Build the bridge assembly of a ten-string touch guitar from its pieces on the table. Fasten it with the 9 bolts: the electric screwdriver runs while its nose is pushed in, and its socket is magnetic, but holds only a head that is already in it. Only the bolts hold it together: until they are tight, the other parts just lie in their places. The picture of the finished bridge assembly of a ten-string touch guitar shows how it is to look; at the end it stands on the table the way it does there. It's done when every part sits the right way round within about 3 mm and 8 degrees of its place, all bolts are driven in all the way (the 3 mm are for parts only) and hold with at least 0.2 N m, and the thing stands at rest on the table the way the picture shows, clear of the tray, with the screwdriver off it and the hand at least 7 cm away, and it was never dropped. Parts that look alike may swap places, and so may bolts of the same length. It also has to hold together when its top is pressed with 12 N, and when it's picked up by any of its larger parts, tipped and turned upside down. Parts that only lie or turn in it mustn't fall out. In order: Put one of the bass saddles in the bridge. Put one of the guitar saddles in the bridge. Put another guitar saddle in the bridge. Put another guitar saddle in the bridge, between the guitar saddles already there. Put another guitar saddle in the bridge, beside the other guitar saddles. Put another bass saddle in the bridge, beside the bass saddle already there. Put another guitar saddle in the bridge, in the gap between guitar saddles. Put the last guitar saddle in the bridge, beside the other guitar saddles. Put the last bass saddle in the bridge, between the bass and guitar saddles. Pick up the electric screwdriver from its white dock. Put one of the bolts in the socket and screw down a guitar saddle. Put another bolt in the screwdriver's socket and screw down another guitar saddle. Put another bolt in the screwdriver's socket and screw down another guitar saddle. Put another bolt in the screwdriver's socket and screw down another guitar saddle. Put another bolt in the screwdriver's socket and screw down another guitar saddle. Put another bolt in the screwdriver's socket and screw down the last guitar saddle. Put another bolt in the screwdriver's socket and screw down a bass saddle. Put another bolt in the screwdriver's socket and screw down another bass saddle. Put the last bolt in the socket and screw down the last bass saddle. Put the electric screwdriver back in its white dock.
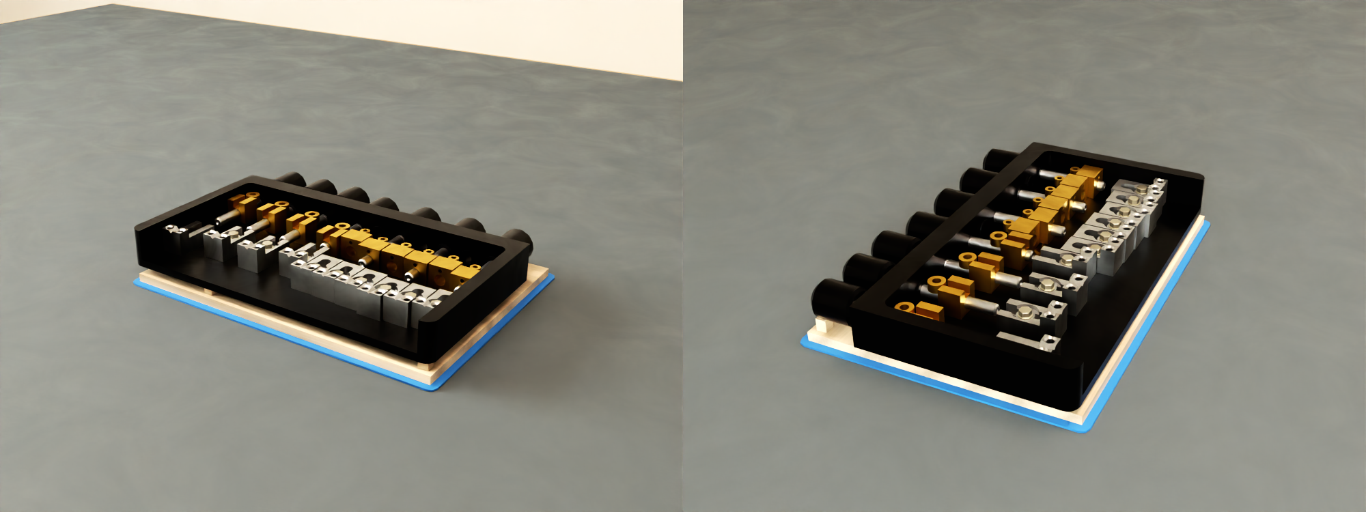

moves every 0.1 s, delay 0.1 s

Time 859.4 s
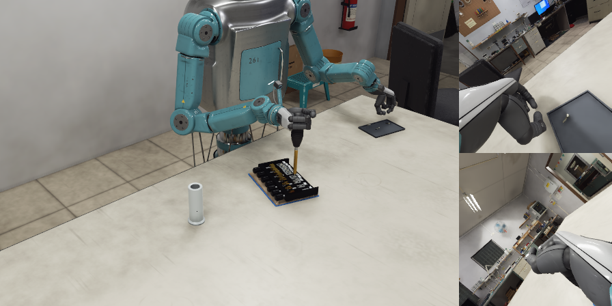C528 R569645579594491468468497405000t536563603i519534572m505533571e469674641 L659696702512599487417503444002t518466606i519440608m506457574e599668756

hold
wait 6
R501501501
R501502501
R500502502
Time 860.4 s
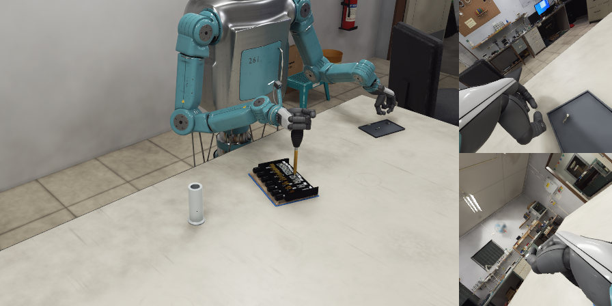C528 R569645578594491468468497405000t536563603i519534572m505533571e469674642 L659696702512599487417503444002t518466606i519440608m506457574e599668756

R498501503
R498500504
R498499504
R499499504
